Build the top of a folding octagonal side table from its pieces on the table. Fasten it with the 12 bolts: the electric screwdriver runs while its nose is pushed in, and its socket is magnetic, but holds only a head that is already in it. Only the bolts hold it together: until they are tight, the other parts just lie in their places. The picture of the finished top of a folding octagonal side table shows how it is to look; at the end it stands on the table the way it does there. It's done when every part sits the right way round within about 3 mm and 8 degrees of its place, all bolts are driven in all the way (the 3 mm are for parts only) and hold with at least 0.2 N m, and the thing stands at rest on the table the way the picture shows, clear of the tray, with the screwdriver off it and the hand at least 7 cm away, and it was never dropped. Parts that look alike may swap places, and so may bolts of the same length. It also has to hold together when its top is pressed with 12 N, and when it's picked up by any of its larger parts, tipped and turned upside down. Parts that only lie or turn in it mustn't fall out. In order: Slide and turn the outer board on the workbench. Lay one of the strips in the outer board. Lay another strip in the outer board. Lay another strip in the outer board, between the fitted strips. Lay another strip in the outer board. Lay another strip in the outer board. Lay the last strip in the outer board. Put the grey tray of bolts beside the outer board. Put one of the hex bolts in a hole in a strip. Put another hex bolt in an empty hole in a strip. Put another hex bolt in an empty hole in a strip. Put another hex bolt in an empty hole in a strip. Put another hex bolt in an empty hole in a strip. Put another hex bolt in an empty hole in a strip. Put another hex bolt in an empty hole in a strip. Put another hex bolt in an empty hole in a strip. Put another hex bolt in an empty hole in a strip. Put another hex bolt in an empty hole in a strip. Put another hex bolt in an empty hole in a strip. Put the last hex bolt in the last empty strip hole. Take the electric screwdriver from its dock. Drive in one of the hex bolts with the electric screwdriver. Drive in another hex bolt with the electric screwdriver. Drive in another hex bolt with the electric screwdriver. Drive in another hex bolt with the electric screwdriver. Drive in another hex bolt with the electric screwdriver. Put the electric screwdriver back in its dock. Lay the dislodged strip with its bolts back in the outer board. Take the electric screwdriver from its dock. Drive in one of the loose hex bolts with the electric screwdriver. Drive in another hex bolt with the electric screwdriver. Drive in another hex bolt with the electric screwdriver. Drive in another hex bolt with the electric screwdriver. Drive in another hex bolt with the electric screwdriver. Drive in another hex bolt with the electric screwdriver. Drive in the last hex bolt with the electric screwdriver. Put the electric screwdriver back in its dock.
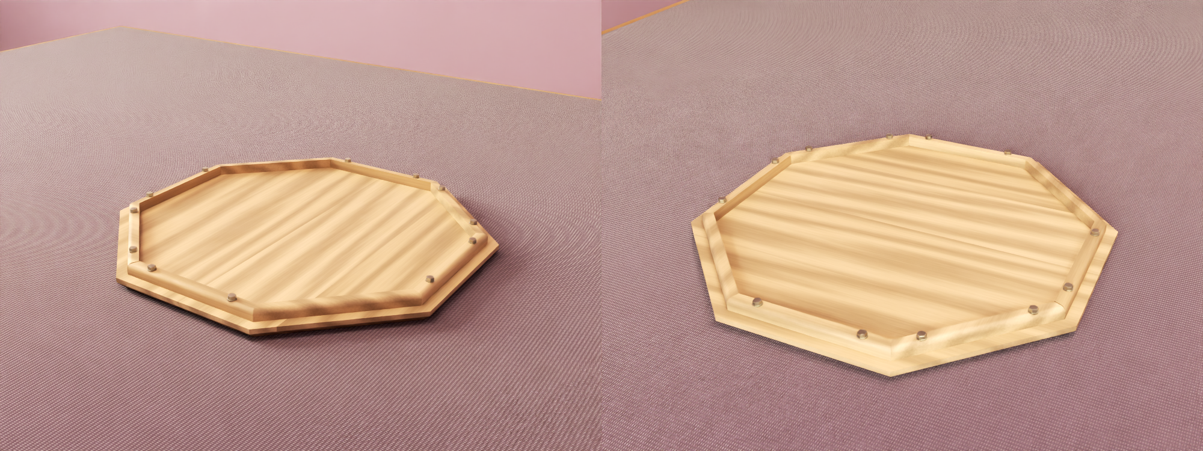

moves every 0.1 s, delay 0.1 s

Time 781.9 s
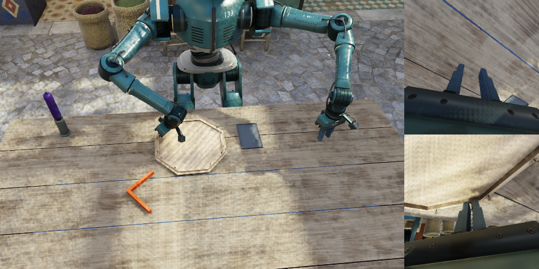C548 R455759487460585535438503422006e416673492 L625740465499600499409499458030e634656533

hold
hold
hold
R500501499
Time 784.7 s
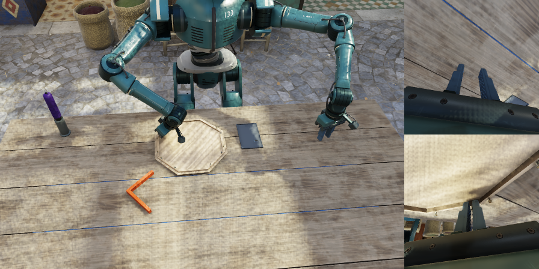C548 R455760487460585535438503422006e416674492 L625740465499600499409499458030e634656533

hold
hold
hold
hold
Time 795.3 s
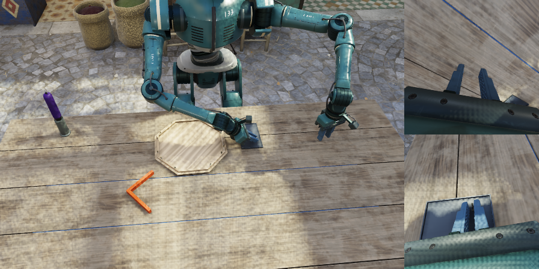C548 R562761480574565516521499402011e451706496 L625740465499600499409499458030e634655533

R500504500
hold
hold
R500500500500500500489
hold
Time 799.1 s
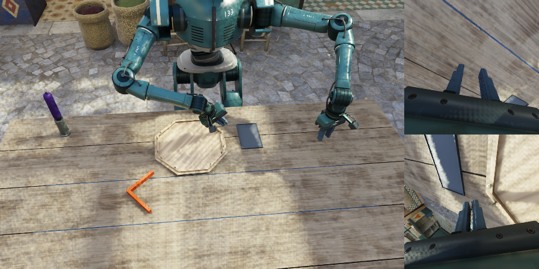C548 R522752497550580533417555493006e423689493 L625740465499600499409499458030e634655533

R472496512519525518500
R472496511518525519500
R472497511518526519500
R472497512517526519500
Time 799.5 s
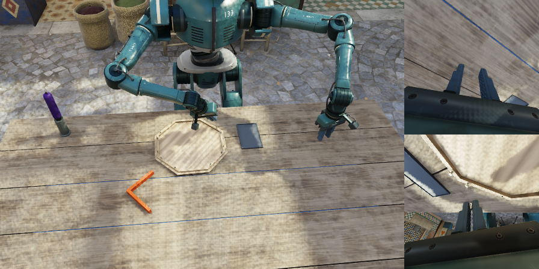C548 R510750502541583537411528537006e417683494 L624740465499600499409499458030e634656533

R474499512516524518500
R478505510513520516500
R484510507509514512500
R492513504505507506500
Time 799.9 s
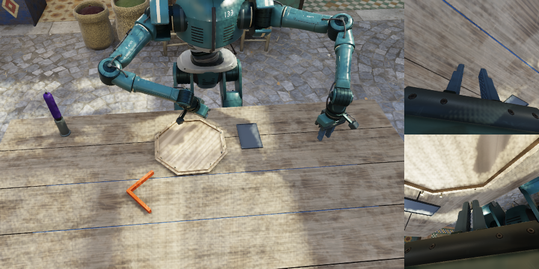C548 R502752506535584541420504560006e413681496 L625740465499600499409499458030e634656533

R497514502
R500511501
R500506500
hold
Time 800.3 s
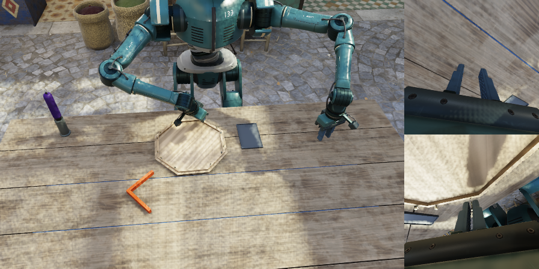C548 R501756506534584542421502562006e413683496 L625740465499600499409499458030e634656533

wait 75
R500501500
R500503500
R500503501
R500503501
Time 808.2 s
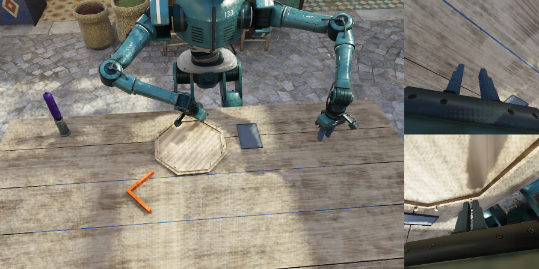C548 R501757506535584542421502562006e413684496 L625740465499600499409499458030e634656533

hold
R500502500
R500502500
R500502501
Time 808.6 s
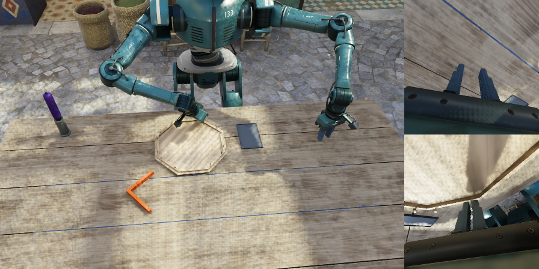C548 R501758507535584542421502562006e413684496 L625740465499600499409499458030e634656533

hold
R500501500
R499501499
hold
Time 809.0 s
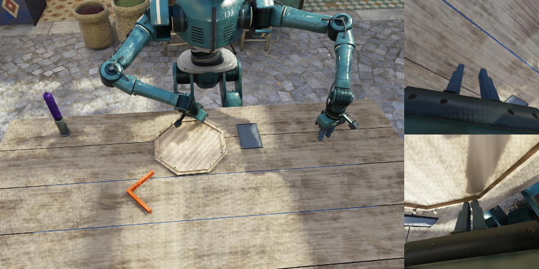C548 R501758507535584542421502562006e413684496 L625740465499600499409499458030e634656533

R500501499
R501500499
R501500500
hold
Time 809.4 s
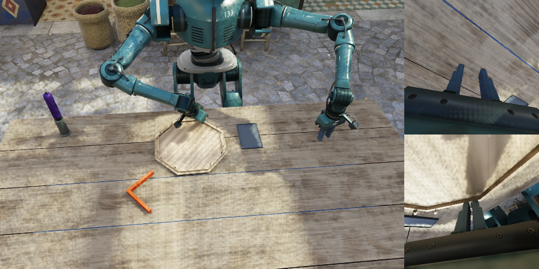C548 R501759506534584542421502562006e413684496 L624740465499600499409499458030e634656533

hold
hold
R500501500
hold
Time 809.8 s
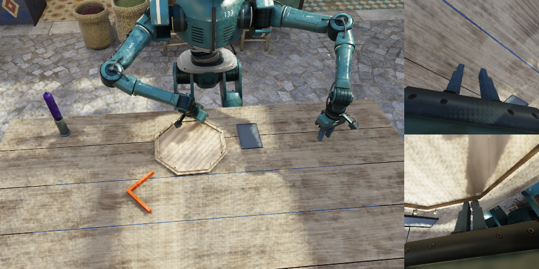C548 R501758506534584542421502562006e413685496 L624740465499600499409499458030e634656533

R500502500
R500502500
R500502500
R500502500
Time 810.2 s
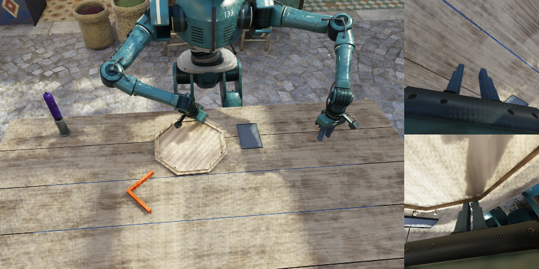C548 R501759506534584542421502562006e414685496 L625740465499600499409499458030e634656533

R500502500
R500502500
hold
hold
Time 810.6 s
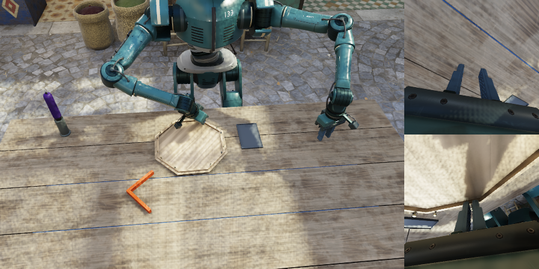C548 R501760506534584542421502562006e414685496 L625740465499600499409499458030e634656533

hold
hold
hold
hold
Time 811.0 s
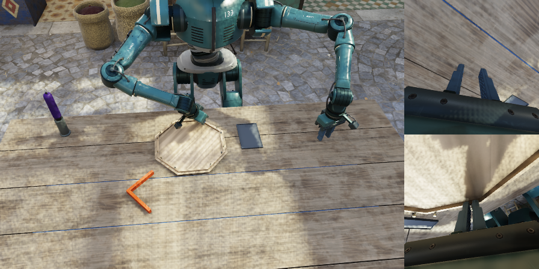C548 R501760506534584542421502562006e414685496 L625740465499600499409499458030e634656533

hold
hold
hold
hold
hold
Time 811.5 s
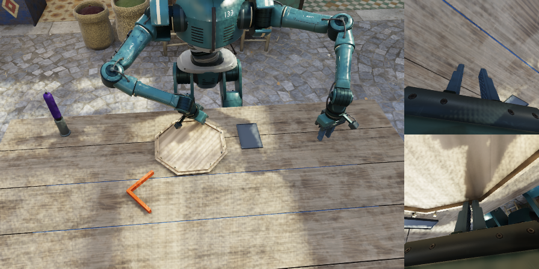C548 R501760506534584542421502562006e414685496 L625740465499600499409499458030e634656533

hold
hold
hold
hold
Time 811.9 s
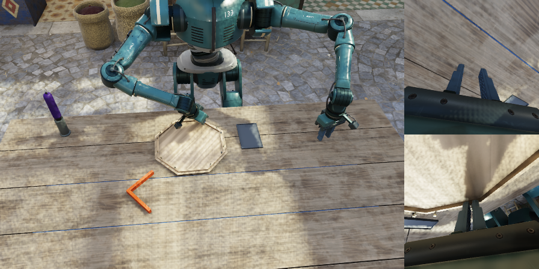C548 R501760506534584542421502562006e414685496 L625740465499600499409499458030e634656533

hold
hold
hold
hold
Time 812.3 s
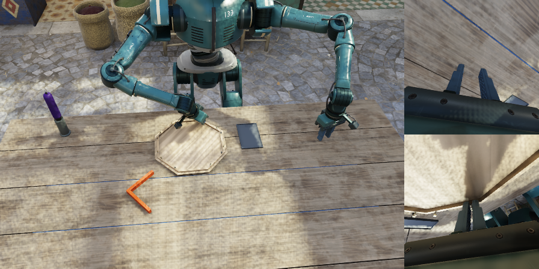C548 R501760506534584542421502562006e414685496 L625740465499600499409499458030e634656533

hold
hold
hold
hold
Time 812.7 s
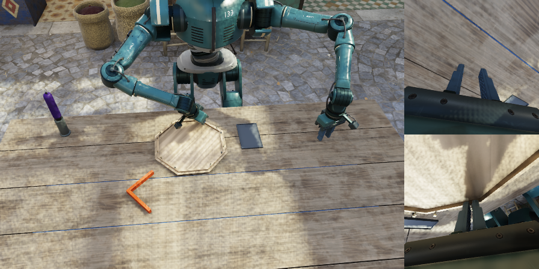C548 R501760506534584542421502562006e414685496 L625740465499600499409499458030e634656533

hold
hold
hold
hold
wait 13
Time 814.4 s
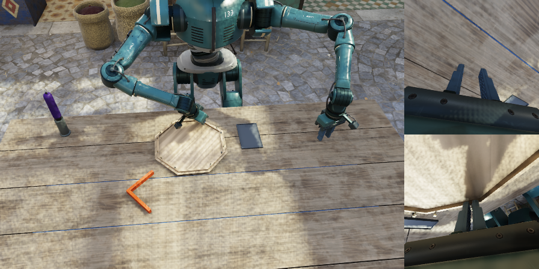C548 R501760506534584542421502562006e414685496 L625740465499600499409499458030e634656533

hold
hold
hold
hold
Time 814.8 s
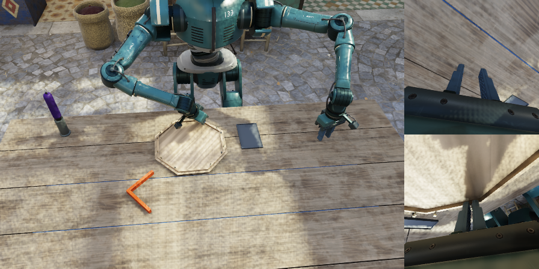C548 R501760506534584542421502562006e414685496 L625740465499600499409499458030e634656533

hold
hold
hold
hold
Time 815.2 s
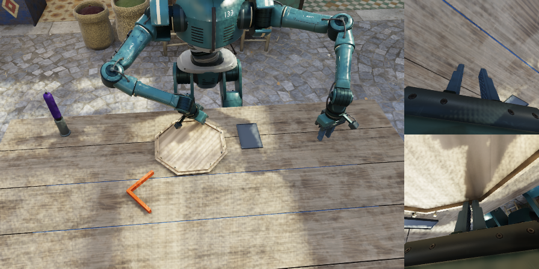C548 R501760506534584542421502562006e414685496 L625740465499600499409499458030e634656533

hold
hold
hold
hold
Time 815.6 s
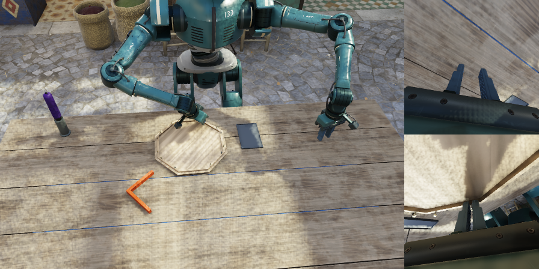C548 R501760506534584542421502562006e414685496 L625740465499600499409499458030e634656533

hold
hold
hold
hold
hold
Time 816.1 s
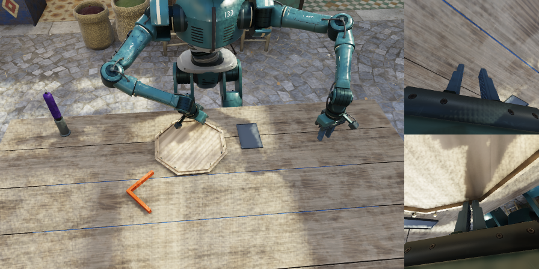C548 R501760506534584542421502562006e414685496 L625740465499600499409499458030e634656533

hold
hold
hold
hold
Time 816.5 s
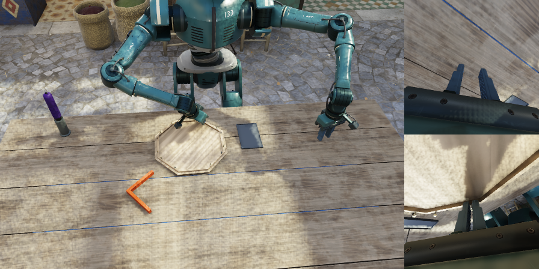C548 R501760506534584542421502562006e414685496 L625740465499600499409499458030e634656533

hold
hold
hold
hold
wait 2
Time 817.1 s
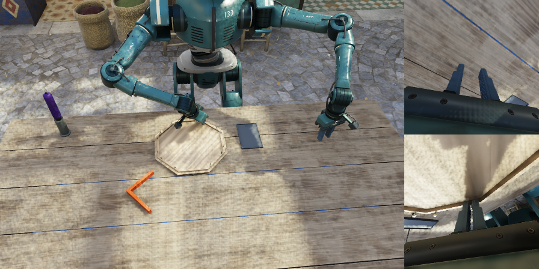C548 R501760506534584542421502562006e414685496 L625740465499600499409499458030e634656533

hold
hold
hold
hold
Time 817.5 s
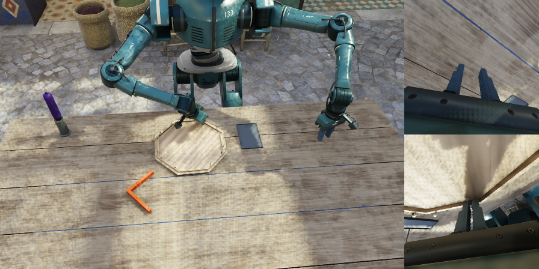C548 R501760506534584542421502562006e414685496 L625740465499600499409499458030e634656533

hold
hold
hold
hold
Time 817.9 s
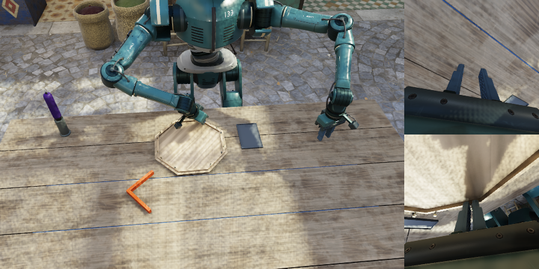C548 R501760506534584542421502562006e414685496 L625740465499600499409499458030e634656533

hold
hold
hold
hold
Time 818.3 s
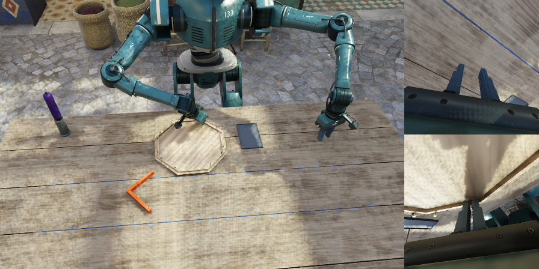C548 R501760506534584542421502562006e414685496 L625740465499600499409499458030e634656533

R500500500500500500514
R500500500500500500507
hold
hold
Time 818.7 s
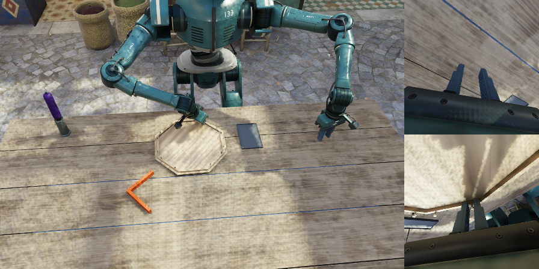C548 R501760506534584542421502562013e414685496 L625740465499600499409499458030e634656533

R500499500
R499495500
R497488499
R491480496499499500500
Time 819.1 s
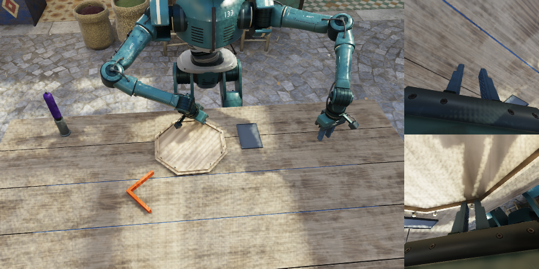C548 R501759506535584542421502562013e413684496 L625740465499600499409499458030e634656533

R483475494498498500500e484481505
R471476491497496500500
R460479489496494500540
R455481487495493500540
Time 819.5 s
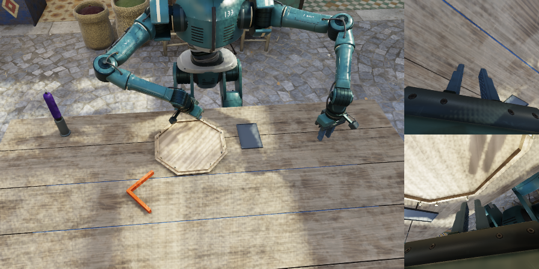C548 R489748503532586540418504557017e403676501 L625740465499600499409499458030e634655533

R453482487495493500540
R452484487495493500534
R452484487496493501500
R452485485496493501500
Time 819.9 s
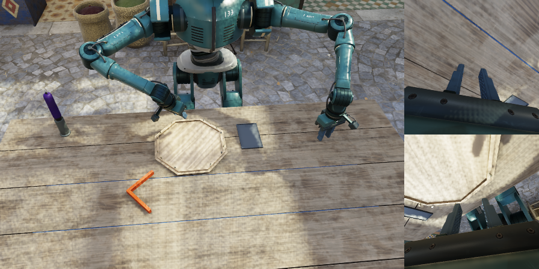C548 R469741497529589536413508548053e391670512 L624740465499600499409499458030e634655533

R451485483495493501500
R451485483495493501500
R451484484495494501500
R451484484496494501500
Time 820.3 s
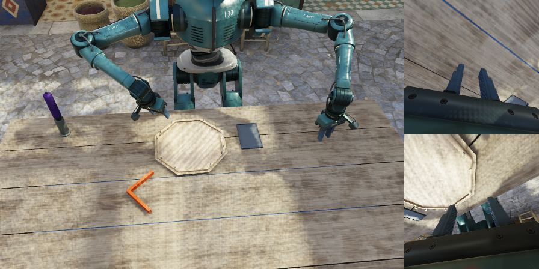C548 R451735491525591533409510540060e383666524 L624740465499600499409499458030e634655533

R452484484496494501500
R452485485496494501500
R452485486495494501500
R451484486495494502500
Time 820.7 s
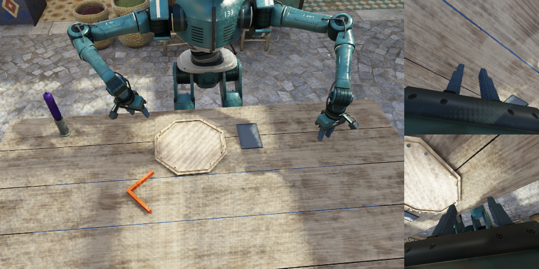C548 R431728484521593529406512532060e380663533 L625740465499600499409499458030e634655533

R451483485495494502500
R452484485495494502500
R453484485495494502500
R452484487496494502500
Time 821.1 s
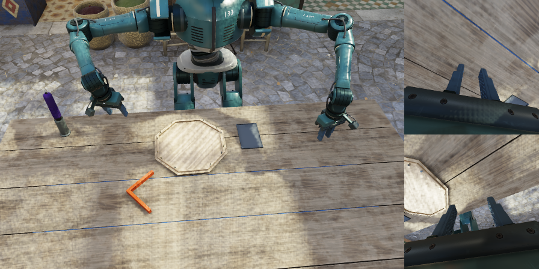C548 R411721478517596524403512522060e378662537 L625740465499600499409499458030e634655533

R451483488496494502500
R451482489495494502500
R451482490495494502500
R451483490495494502500e500494499
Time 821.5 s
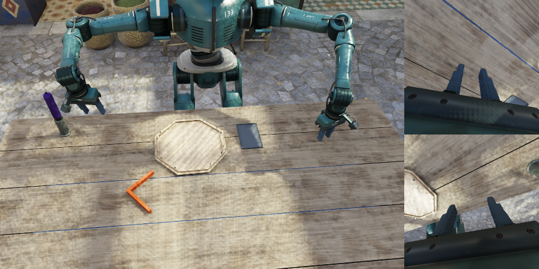C548 R388713473513598518401511512060e378661538 L625740465499600499409499458030e634655533

R451484491495495503500
R452482493495495503500
R451482495495494503500
R450480498495494503500
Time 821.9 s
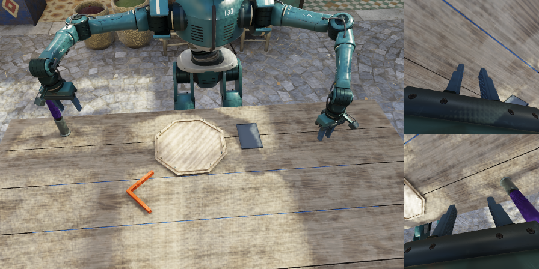C548 R367705470508599512400508504060e378659537 L625740465499600499409499458030e634655532

R450480502494494504500
R451480504494494504500
R453480505495495504500
R459483504496495503500
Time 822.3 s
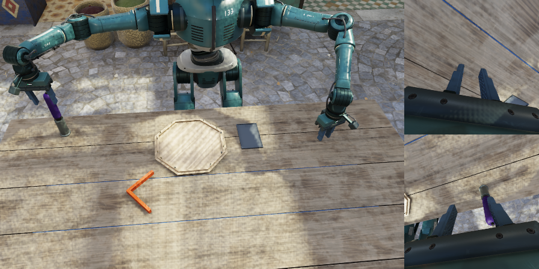C548 R349698471504600505400504496060e379657534 L624740465499600499409499458030e634655532

R468486503496496503500
R479490502497497503500
R488493501
R495497500
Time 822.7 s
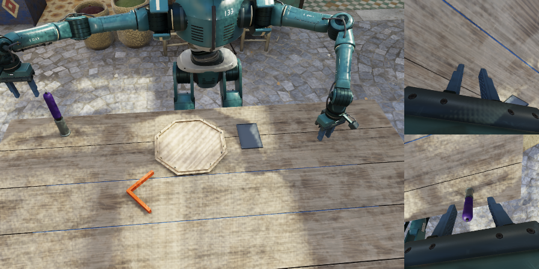C548 R337693473501600501400501491060e380655531 L625740465499600499409499458030e634655532

hold
hold
hold
hold
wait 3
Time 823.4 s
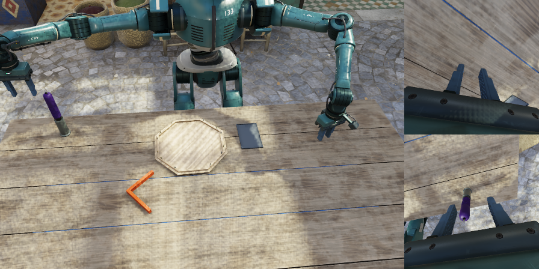C548 R336692473500600501400500491060e380655531 L625740465499600499409499458030e634655532

B497501500
B488507500
R500499500499500500500 B475515500
B464521500
B462523500
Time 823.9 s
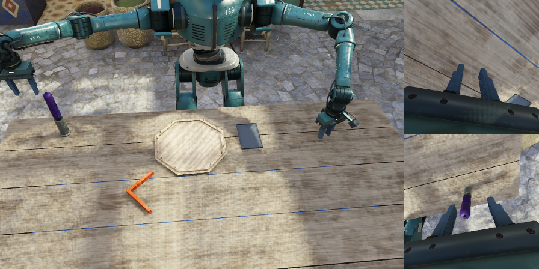C548 R341692481500600501400500491060e385655540 L629740474500600499409499458030e638655542

B468519500
B483510500
R499502498
hold
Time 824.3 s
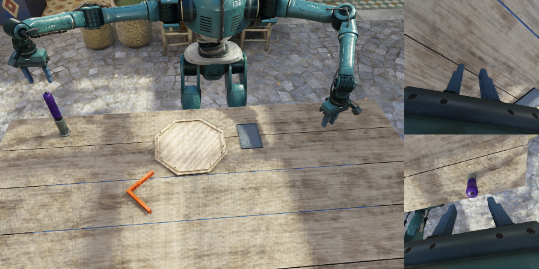C548 R345691492500600500400500491060e389655550 L634740484499600499409499457030e643655551

hold
hold
hold
hold
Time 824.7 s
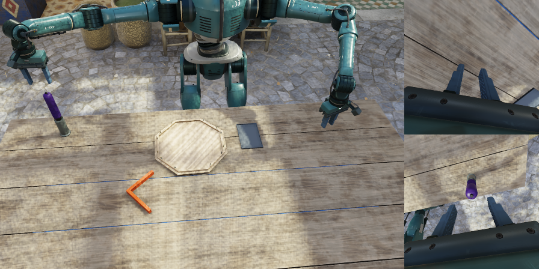C548 R345692491500600500400500491060e389655549 L633740483499600499409499458030e643655550

hold
hold
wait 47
R500502500500500500490
R500506500
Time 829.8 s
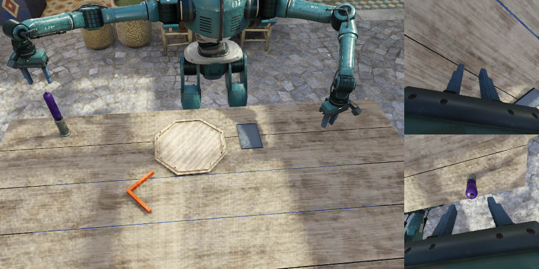C548 R345692490500600500400500491058e389655549 L633740483499600499409499458030e643655551

R500513500
R500523500
R500531501
R500535500
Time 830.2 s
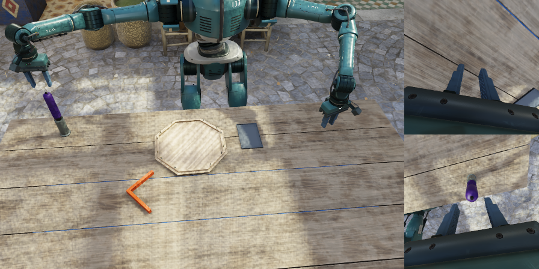C548 R345699490500600500400500491050e388658552 L633740483499600499409499458030e643655551

R500536500
R500537500
R500535501
R500532500
